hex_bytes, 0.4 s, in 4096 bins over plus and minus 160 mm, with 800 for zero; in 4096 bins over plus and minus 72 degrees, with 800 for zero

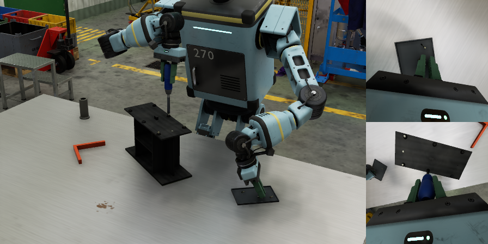R -51 624 1703, -7 99 -11, -84 0 54, 29. L 279 940 1429, 43 90 -9, -20 0 -98, 10. Base. Camera 966, 0 42 91, 100 -1 0

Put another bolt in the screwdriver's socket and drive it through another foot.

7FE8197F3800800800FF0800800800800800800E92800800800
